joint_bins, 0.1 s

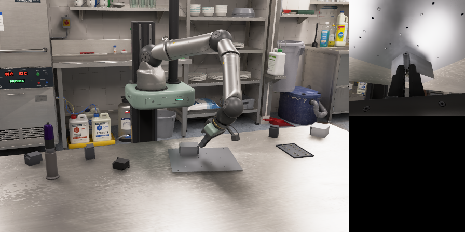R joints -44 71 -44 84 31 75 141, 492 99 64, -49 -31 -81, 54 -84 0, 6. Torso joints 580. Base. Camera 1759 -452 595, -91 30 -29, 31 95 2

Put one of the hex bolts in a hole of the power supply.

127 131 126 128 132 127 126 0 127 128 128 128
